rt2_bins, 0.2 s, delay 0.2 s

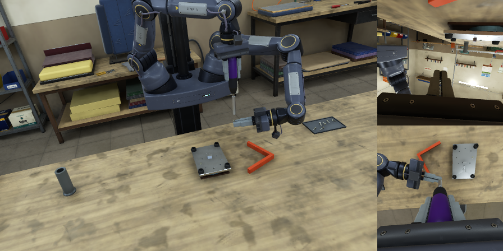R 492 85 321, 1 0 -100, 0 -100 0, 32. L 493 92 121, -34 -93 -13, 94 -34 0, 3. Base. Camera 1398 -246 688, -85 14 -50, 23 97 -12

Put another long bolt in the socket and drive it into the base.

0 126 127 119 128 128 128 255 128 128 128 128 128 128 254 128 128 128
